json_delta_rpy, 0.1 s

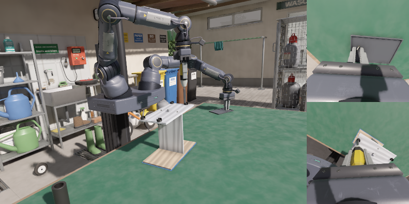R 466 -86 335, 0 0 -100, 65 -76 0, 33. L 460 545 15, -3 1 -100, -44 -90 0, 12. Base. Camera 929 -908 436, -61 76 -23, 79 61 -7

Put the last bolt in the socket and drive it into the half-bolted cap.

{"right": {"grip": 0.00}, "left": {"grip": 0.00}}
